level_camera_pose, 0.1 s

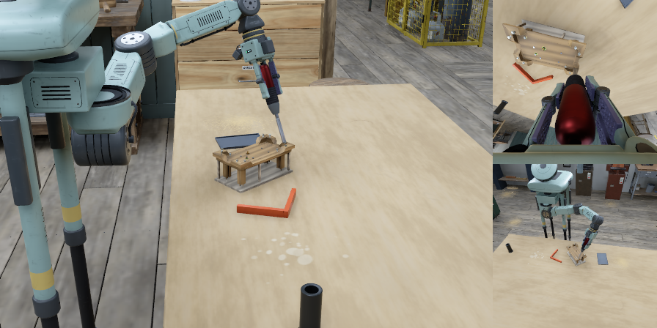R 64 533 1704, 28 91 -30, 59 9 80, 35. Base. Camera 760, 0 41 91, 100 0 0
R516633676528591470559509580035 B500500500

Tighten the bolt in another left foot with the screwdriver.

R516630676525593473558508581000
